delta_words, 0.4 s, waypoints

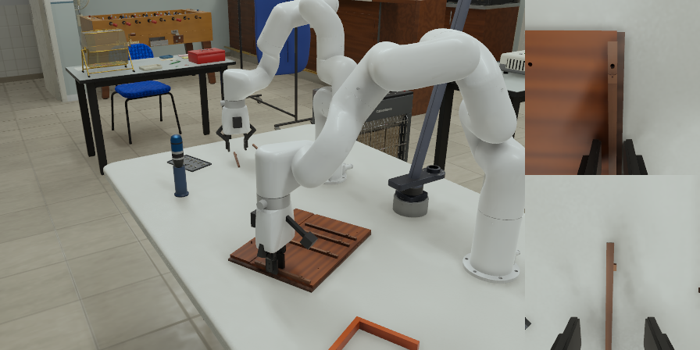R -114 627 1802, 0 100 0, 98 0 19, 56. L 12 645 1019, 1 100 -1, -58 -1 -81, 20. Camera 688, -1 39 92, 100 3 0

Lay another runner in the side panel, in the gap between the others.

R left 7 down 30 away 16 cw 1 close 30 L open 1
